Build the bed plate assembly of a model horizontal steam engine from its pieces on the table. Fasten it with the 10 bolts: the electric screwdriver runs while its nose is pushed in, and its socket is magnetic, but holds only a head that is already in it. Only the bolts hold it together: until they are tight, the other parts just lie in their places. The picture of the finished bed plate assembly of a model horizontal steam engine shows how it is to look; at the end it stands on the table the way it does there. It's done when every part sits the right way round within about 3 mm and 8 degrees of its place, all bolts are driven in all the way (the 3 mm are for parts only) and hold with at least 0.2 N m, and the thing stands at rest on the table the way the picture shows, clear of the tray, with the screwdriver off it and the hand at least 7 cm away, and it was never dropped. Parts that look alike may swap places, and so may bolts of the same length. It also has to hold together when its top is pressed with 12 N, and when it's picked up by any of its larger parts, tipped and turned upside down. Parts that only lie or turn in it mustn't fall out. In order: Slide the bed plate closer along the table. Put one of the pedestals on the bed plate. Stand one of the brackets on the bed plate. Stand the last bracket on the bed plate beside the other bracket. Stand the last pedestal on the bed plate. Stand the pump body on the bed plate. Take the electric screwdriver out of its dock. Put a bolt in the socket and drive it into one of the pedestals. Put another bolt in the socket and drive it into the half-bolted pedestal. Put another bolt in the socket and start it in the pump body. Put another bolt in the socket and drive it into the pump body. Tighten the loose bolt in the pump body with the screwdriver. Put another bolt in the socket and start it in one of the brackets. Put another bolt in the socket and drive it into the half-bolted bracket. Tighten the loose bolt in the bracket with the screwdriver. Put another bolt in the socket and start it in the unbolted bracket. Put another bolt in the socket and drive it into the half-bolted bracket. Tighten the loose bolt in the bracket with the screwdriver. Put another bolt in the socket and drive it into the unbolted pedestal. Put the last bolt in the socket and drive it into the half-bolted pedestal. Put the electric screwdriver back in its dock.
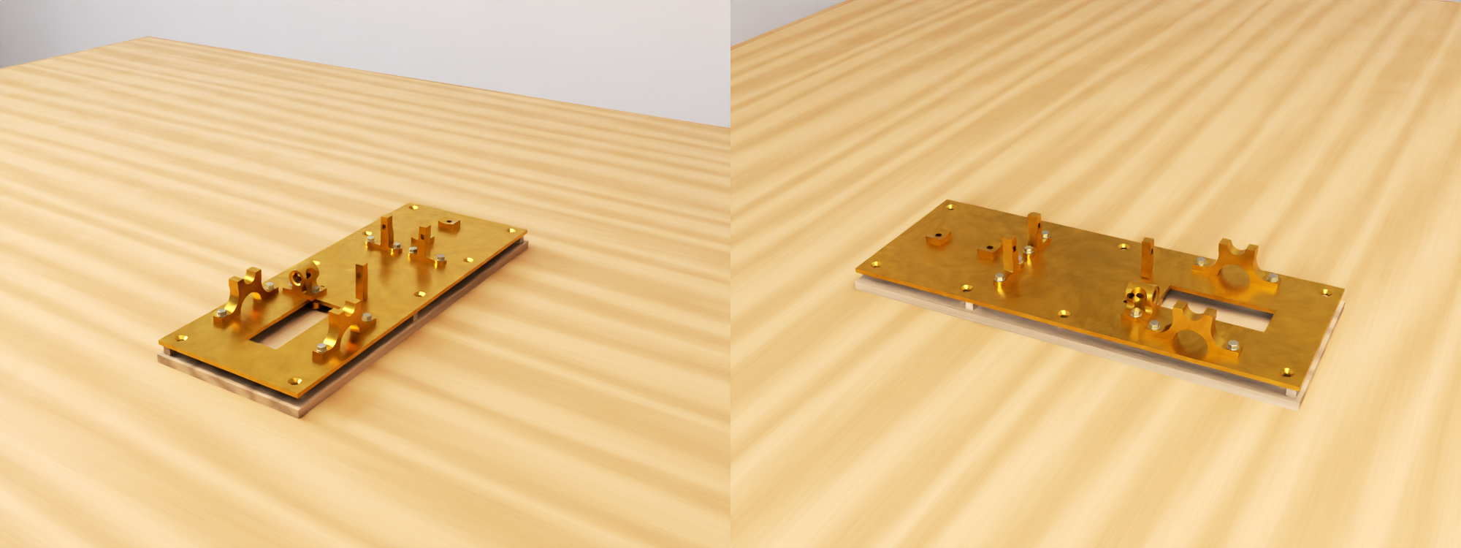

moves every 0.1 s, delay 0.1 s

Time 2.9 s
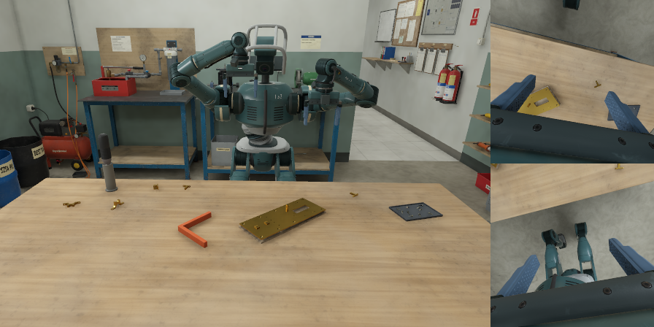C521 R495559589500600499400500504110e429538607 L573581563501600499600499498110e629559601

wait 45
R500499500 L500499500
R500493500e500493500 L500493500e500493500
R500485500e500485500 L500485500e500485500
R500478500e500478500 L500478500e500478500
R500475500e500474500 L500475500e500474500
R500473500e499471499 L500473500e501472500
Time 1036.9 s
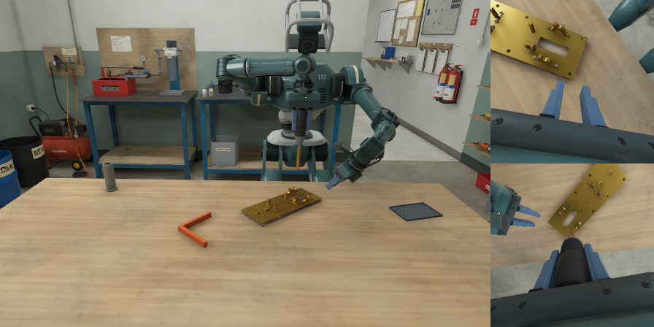C521 R554577527499600498400499496037e487528565 L581627519466585540576500565027e637577563

R539501495 L543499487483524488500e516482498
R531499496 L543499486483524490493
R521498496 L542500485482523492500
R512499497 L543502486481523493496
L544504486480523495500
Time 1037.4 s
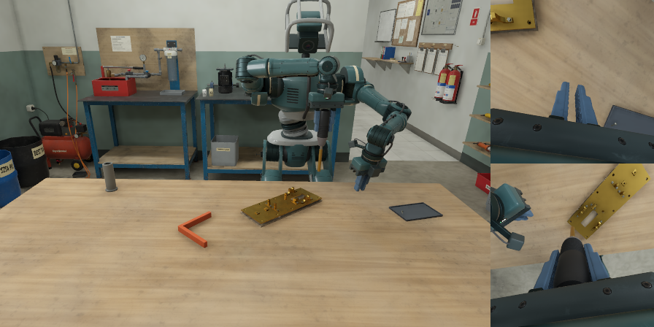C521 R569577525500600497400499496037e502529562 L605627511496599516597500525005e650571564

R501499500 L545505487480523497500
L545507488481523498500e543498523
L543510487481522500500
L540512487481522502500
L536514489483520503500
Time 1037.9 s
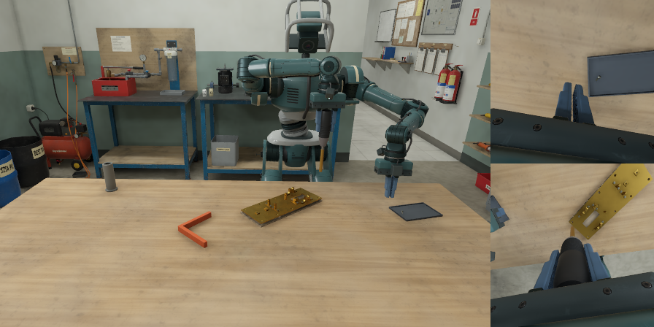C521 R569577525500600497400500496037e502529562 L629632504497598479598499482005e673572577

L530514491486516503500
L519514494491511502500
L508514498496505501500
L501511500
L500506500
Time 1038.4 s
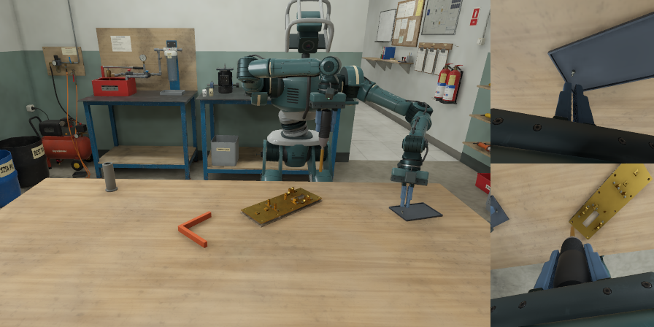C521 R569577525500600497400500496037e502529562 L638639501489594466594499465005e679575585

L500502500
hold
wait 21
L500501500
L499506500500499500500
L497510500500497501500
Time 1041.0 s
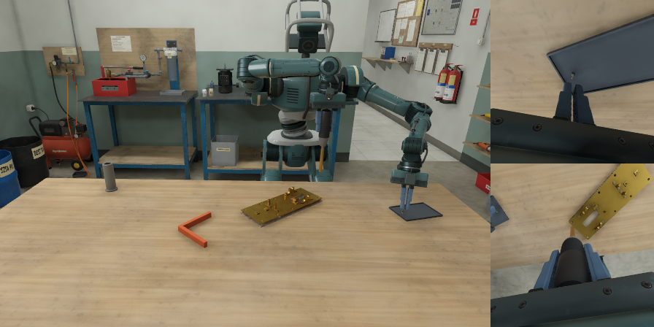C521 R569577525500600497400500496037e502529562 L638640501489594466594499465005e679575585

L498510500
L499507500500499500500
L500504502502500499500
L500502504504500498500
L501500504507500497500
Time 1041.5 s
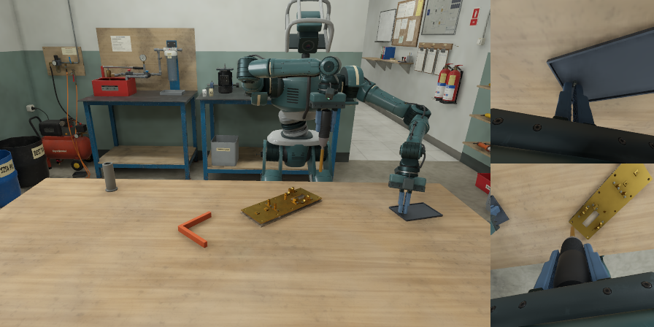C521 R569577525500600497400500496037e502529562 L637644502490595469595499468005e677577584

L502500504510500497500
L501500503512500496500
L501501503513500495500e482494482
L500501502513500495500
L500501501513500496500
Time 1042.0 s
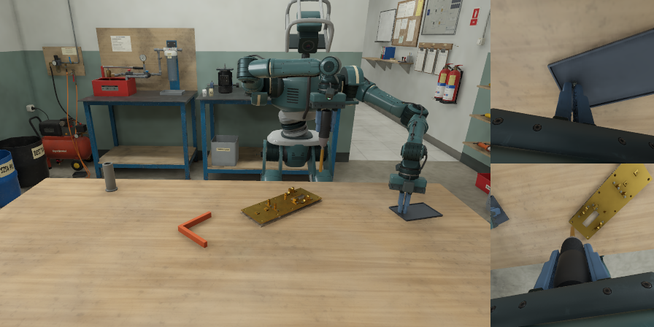C521 R569577525500600497400500496037e502529562 L638645503498600491595499468005e669575575

L500501501508500497500
hold
hold
L499500500500500500497
hold
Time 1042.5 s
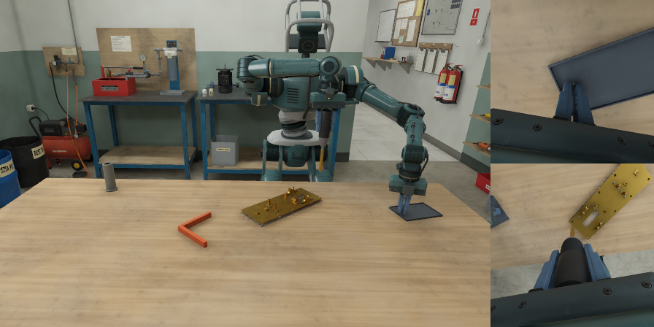C521 R569577525500600497400500496037e502529562 L638645504501600498595499468004e665575573

hold
hold
hold
hold
hold
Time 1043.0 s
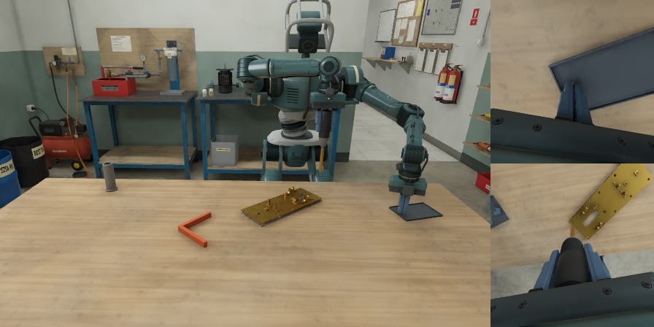C521 R569577525500600497400500496037e502529562 L637645504501600498595499467002e664575573

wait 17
L500500500500500500514
L500500500500500500506
hold
hold
L500499501
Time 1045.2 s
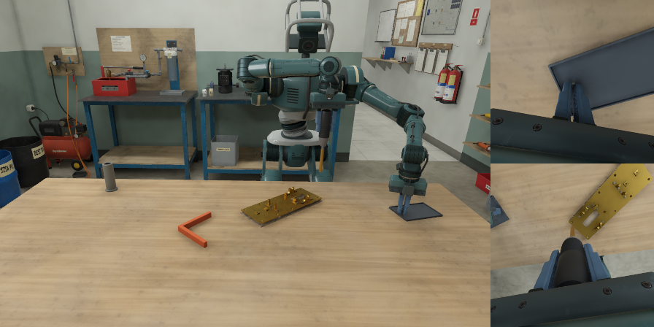C521 R569577525500600497400500496037e502529562 L637645504501600498595499467006e664575573

L500494501
L500488501
L500486500
L501487501
L501491501
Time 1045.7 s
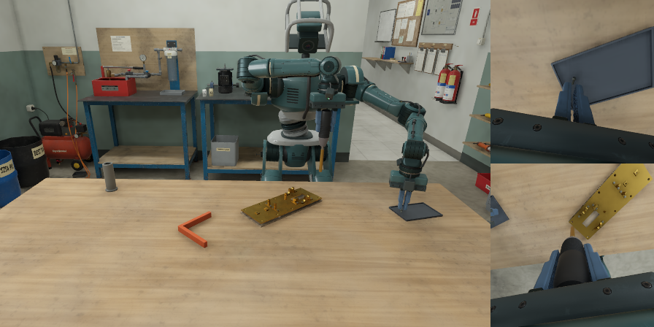C521 R569577525500600497400500496037e502529562 L637640504501600498595499467006e666573573

hold
L500500500
hold
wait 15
L502496500500497500503
L506490499500493500500
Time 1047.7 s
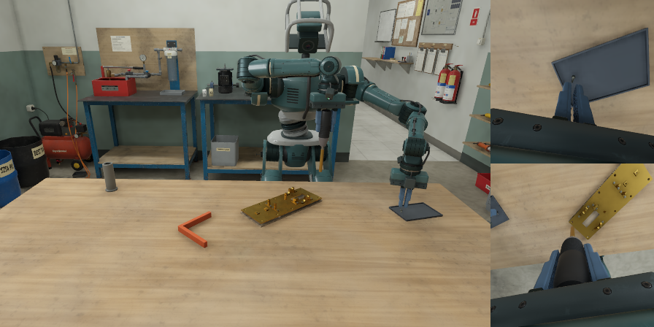C521 R569577525500600497400500496037e502529562 L638639504501600498595499468006e667572573

L510484498500489500500
L513478499500484501500
L517476499500480500500
L520478498500478500500
L519482498500479500500
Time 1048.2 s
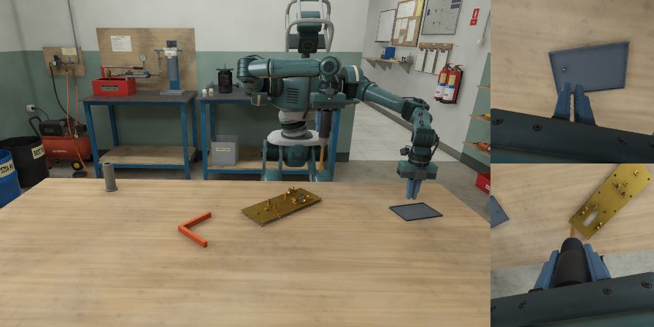C521 R569577525500600497400500496037e502529562 L644629503501600499600499492007e670569574

L517486499500482500500
L513490499500486500500e504492502
L509494500500491500500
L504496500500495500500
L501499500
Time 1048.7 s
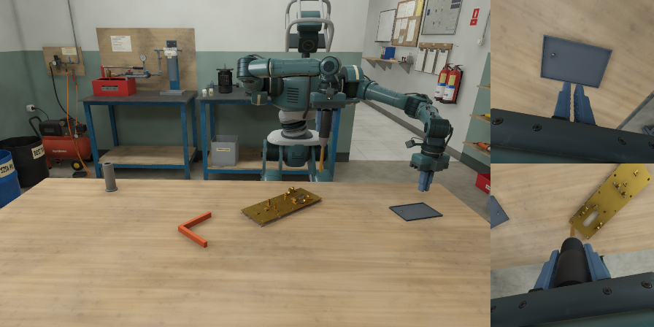C521 R569577525500600497400500496037e502528561 L652622503501600499597499523007e672565576

hold
hold
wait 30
L498501501500501500503
L494503502500505500500
L490507503500511500500
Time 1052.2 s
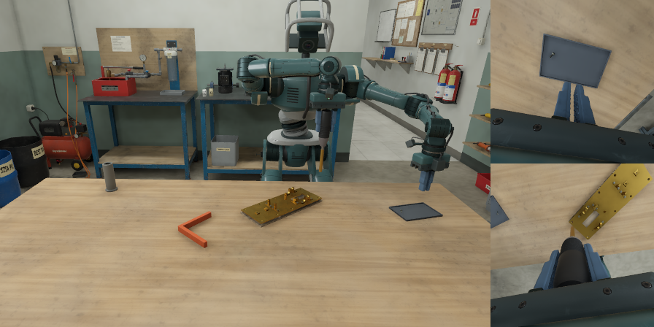C521 R569577525500600497400500496037e502528561 L652623503501600499597499522010e672565576

L485510504500516500500
L482514504500519500500
L480520505500522500500
L481524506500523500500
L483524505500520500500
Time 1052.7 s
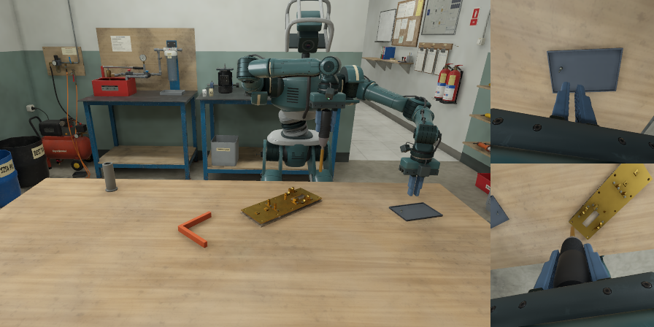C521 R569577525500600497400500496037e502528561 L642631505501600499599499488010e670570575

L489521504500514500500
L494516502
L498510500
L499505500500500500500
hold
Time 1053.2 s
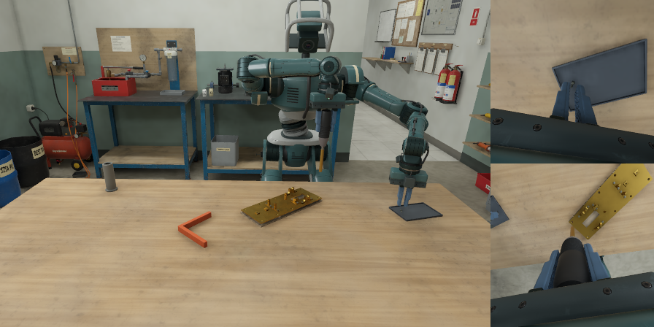C521 R569577525500600497400500496037e502528561 L638639506500600499596499471010e668573575

hold
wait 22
L500501500
L500504500500501500500
L500508500500502500500
L500510500
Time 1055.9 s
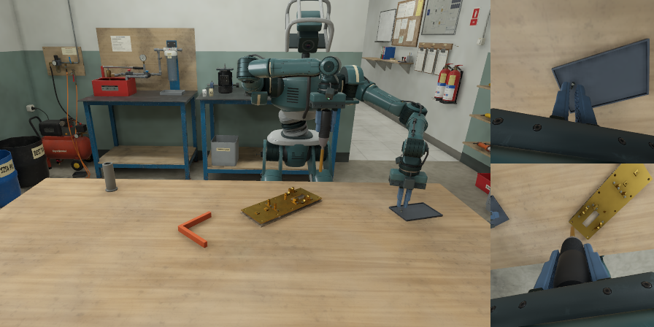C521 R569577525500600497400500496037e502528561 L638641506500600499596499471010e668574575

L501509500499501500500
L501507500
L501506501
L500504501
hold
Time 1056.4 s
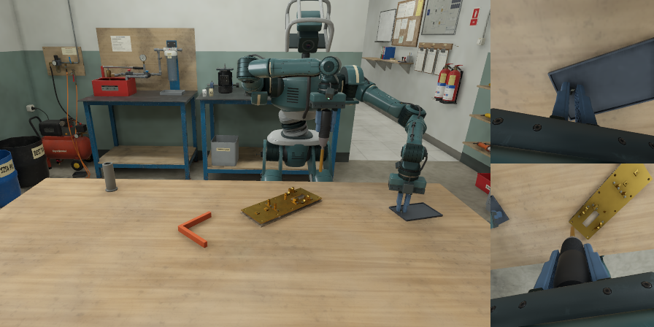C521 R569577525500600497400500496037e502528561 L638645507500600498595499469010e667576575

L500501500500500500497
hold
hold
L500501500
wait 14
L501497500
L502493500e503493499
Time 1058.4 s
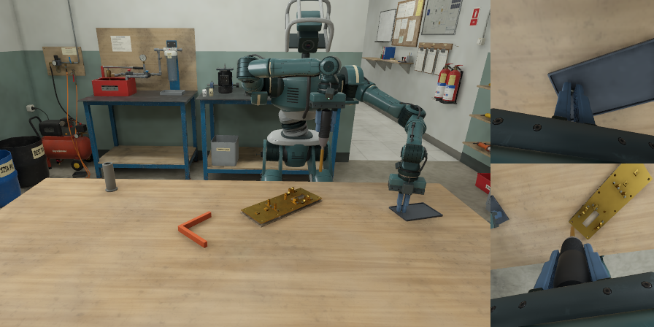C521 R569577525500600497400500496037e502528561 L638645507501600498595499469007e668576575

L506494501
L510500502
L507504502
L503506500
L501504499
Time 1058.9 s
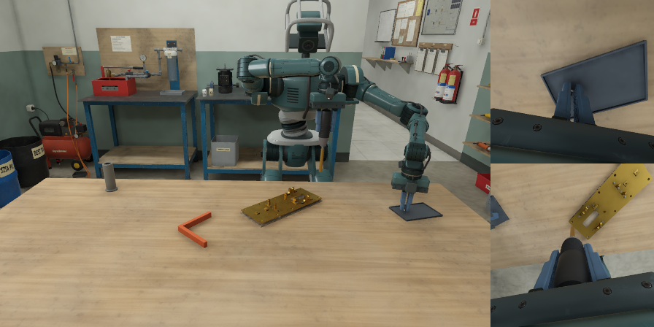C521 R569577525500600497400500496037e502528561 L641644507500600498595499469007e669574576

hold
hold
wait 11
L500501500500500500504
hold
L499496500
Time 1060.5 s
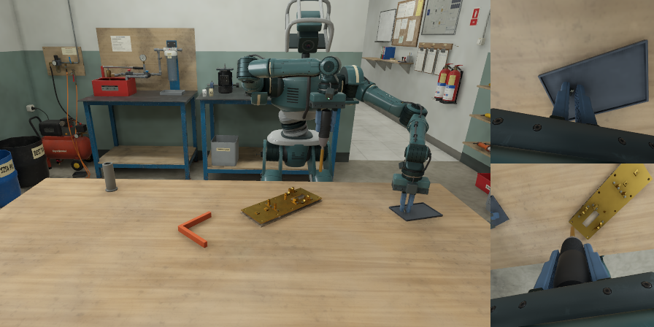C521 R569577525500600497400500496037e502528561 L642645507501600498595499469011e669575576

L499488500
L500482499
L500483499
L500489500
hold
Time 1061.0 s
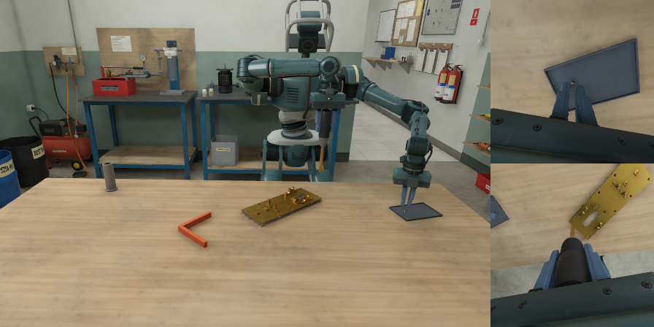C521 R569577525500600497400500496037e502528561 L641638507501600498595499469011e670572576

hold
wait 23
L500499498500500500503
L499498493500501500500
L498498490500502500500
L498504493500502500495
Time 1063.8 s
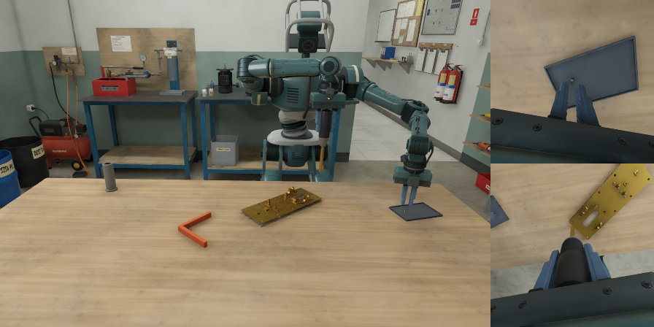C521 R569577525500600497400500496037e502528561 L641638505500600498595499468014e669572575

L499508498
L500506501
hold
hold
hold
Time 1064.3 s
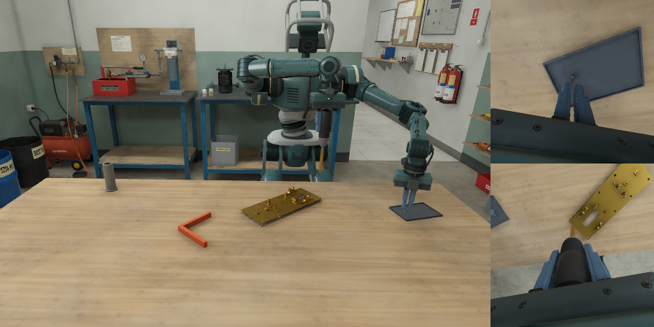C521 R569577525500600497400500496037e502528561 L641640504500600498594499467007e667573574

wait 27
L500503500500499500500
L500508500500497500500
L500510500500497500500
L500510500500497500500
L500508500
L500506500
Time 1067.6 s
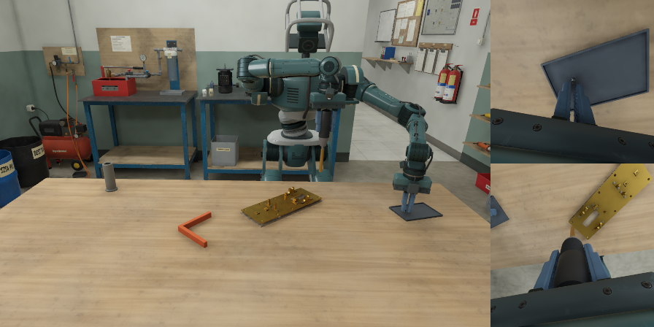C521 R569577525500600497400500496037e502528561 L641644504500600498596499471007e666575573

L500503500
hold
L500501500500500500497
hold
hold
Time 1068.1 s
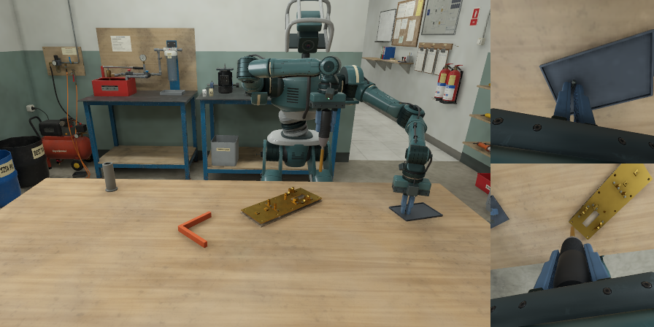C521 R569577525500600497400500496037e502528561 L641645503500600498596499471003e665575573

L500501500500500500497
hold
hold
hold
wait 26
L499496501
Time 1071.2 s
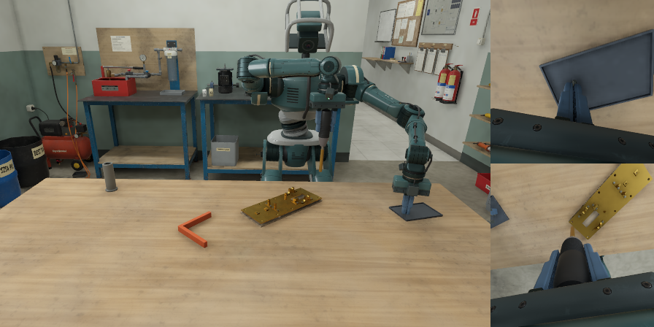C521 R569577525500600497400500496037e502528561 L641645503501600498596499471002e665575573

L499486501
L497474501501495500500
L490467504502486500500e504485497
Re500498501 L482466506503479500500
L477467507503473500500
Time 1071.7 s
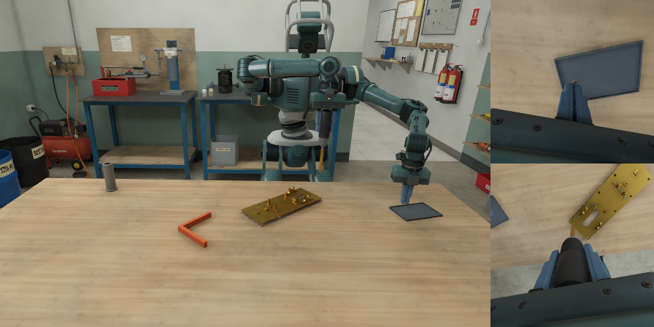C521 R569577525500600497400500496037e502529562 L636632505501600501599499490002e667569573

L474472507504470500500
L472479508505469500500
L471485508505468501500
L470488509504468502500
L470491510504469503500
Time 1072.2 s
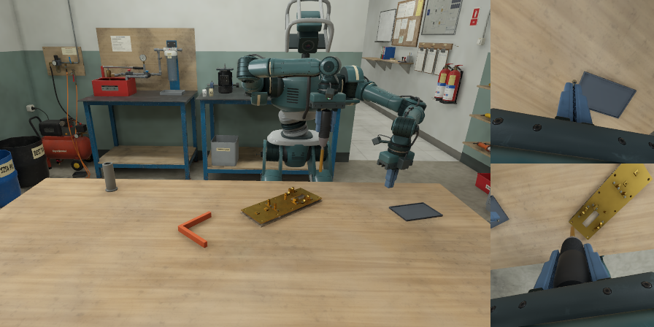C521 R569577525500600497400500496037e502528562 L621621509497600508588499547002e663567569

L470494511503469503500
L470497511503468503500e497503499
L470498509503468504500
L470500509504470506500
L468501510506474512500
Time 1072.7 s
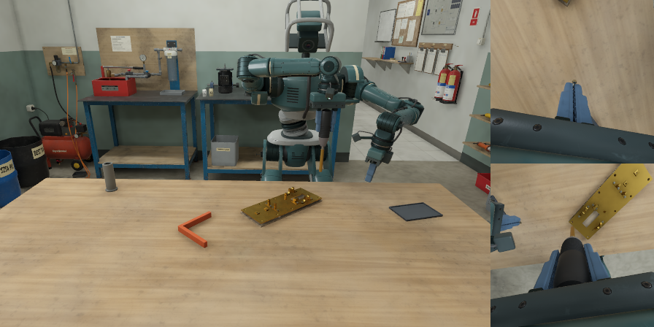C521 R569577525500600497400500496037e502528562 L605619515484598509547499588002e661570569

L467502510508480519500
L471501510509487525500
L474501509509493528500
L476502507508496530500
L476503506508497531500e501527513
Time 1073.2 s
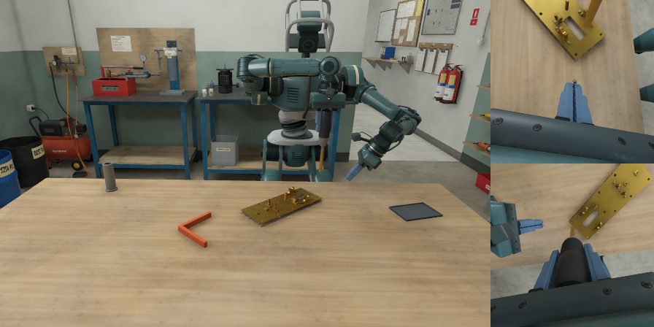C521 R569577525500600497400500496037e502528562 L589620520440578517526499597002e662583575

L477503507508498531500
L478503508507498531500
L479504508506498530500
L479504507506498526500
L478503505505498521500
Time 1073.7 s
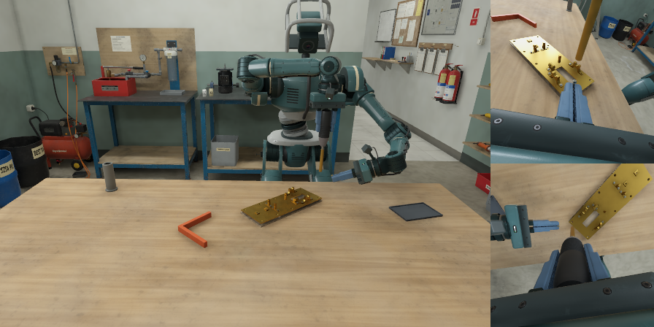C521 R569577525500600497400500496037e502528562 L577622524407531521522499597002e657599582

L478502504503499515500
L481500504501500507500
L487498504500500502500
hold
L499500501
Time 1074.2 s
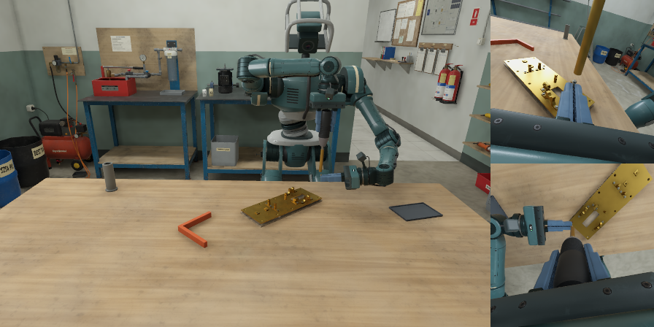C521 R569577525500600497400500496037e502528562 L568622526404517521521500598002e651604583

L500499500
hold
hold
hold
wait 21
L499497501
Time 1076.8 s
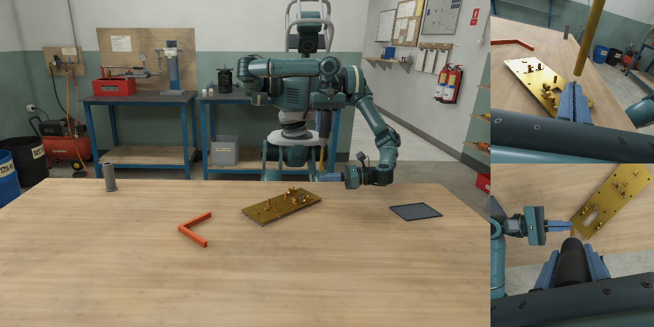C521 R569577525500600497400500496037e502528562 L568622525404517521521500598002e651604583

L498493501
L499492501
L500493500
L500494500
L499493500
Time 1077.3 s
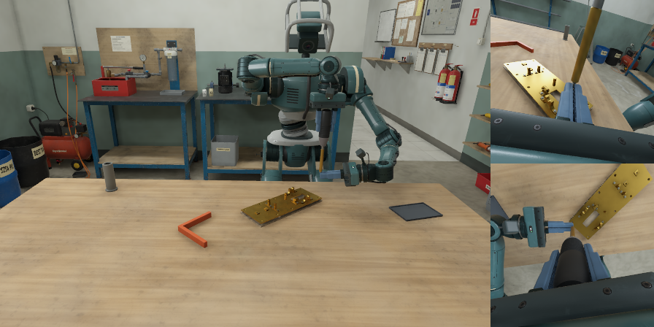C521 R569577525500600497400500496037e502528562 L568619526404517521521500598002e652604583

L499492500500500502500
L499492500501500504500
L499493500501500507500
L498494500502500510500
L499496500502500510500
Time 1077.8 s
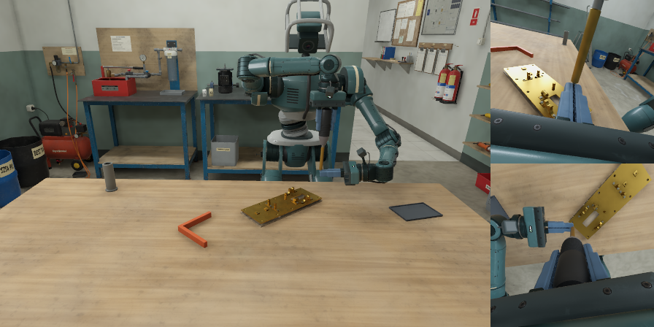C521 R569576525500600497400500496037e502528562 L567617526403509521521500598002e651605584

L499498500502500510500
L499498500501500507500
hold
L500498501500500499500
L501498501499500496500
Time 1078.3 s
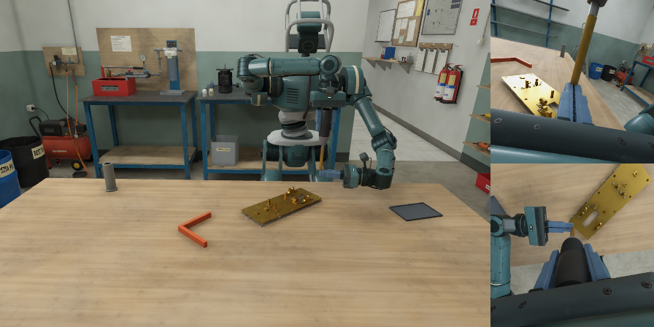C521 R569576525500600497400500496037e502528562 L567617526402501522522500598002e648607584

L501499500499500495500
R500503500500500500500 L501500500499500495500
L501501500
L500502500
hold
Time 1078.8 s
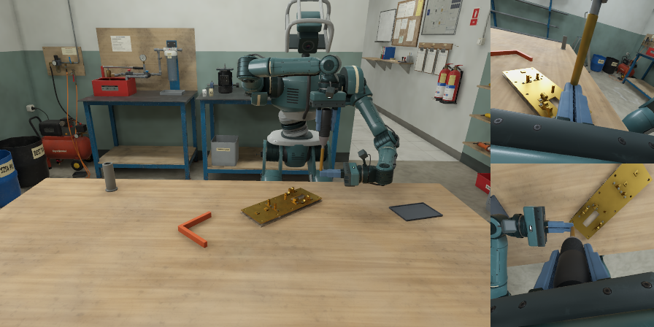C521 R569576525500600497400500496037e502528562 L567617526403508522522500598002e650605584

hold
hold
hold
hold
hold
hold
L500499500
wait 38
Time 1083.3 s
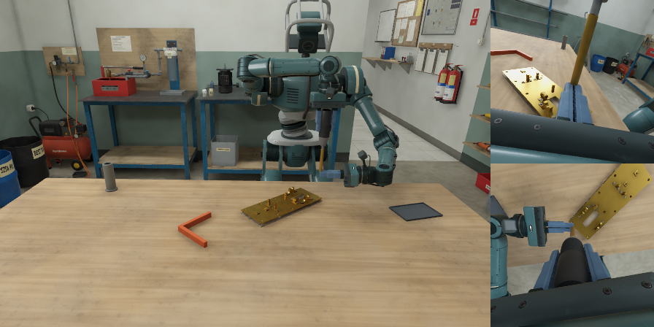C521 R569577525500600497400500496037e502528562 L567618526403508522522500598002e650605584

hold
L500500500500500500514
L500500500500500500510
hold
R499500499499500500500 L500499501
R500499500 L500499501500500500509
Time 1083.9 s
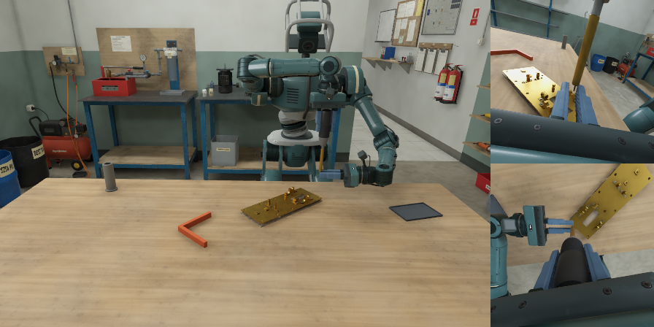C521 R569577525500600498400500496037e502528562 L567618526403509522522500598012e650605584

R498494501 L497503504500500497500
R496486503 L493509508499500493520e508497502
R486485510 L489515512498499488500
R473493519 L485518515497499484521
R463500524 L483519516496500484500
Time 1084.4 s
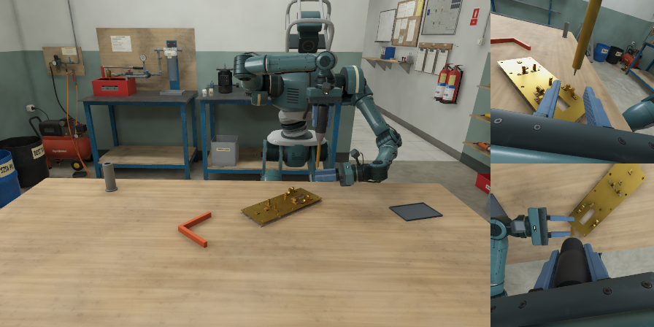C521 R563573530500600497400500496037e494526564 L562623531406526520521499598046e654604585

R461502525 L484517516496500485510
R471508519 L489514514497500487500
R484515511e481505506 L493510510498500491500
R494519504 L497506505499500495500
R499518501
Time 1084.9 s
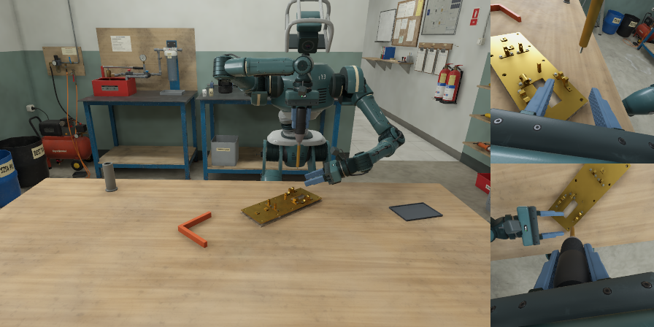C521 R550580538500600497400500496037e479529568 L557630537413545519521500598056e655602584

R500517500
R500517500
R500517500
R499518500
R500517500
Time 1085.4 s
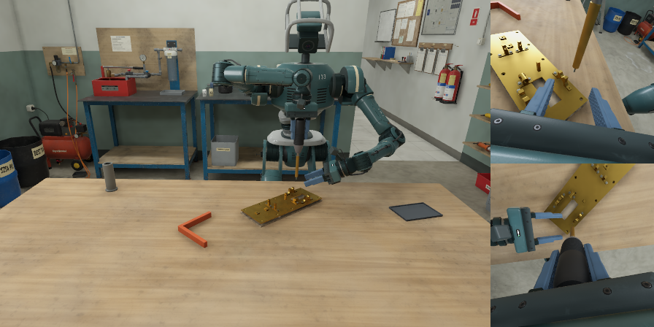C521 R550589538500600497400500496037e478533567 L557630537413545519521500598056e655602584

R501518500
R501516500
R500514500e500504499
R500509500
hold
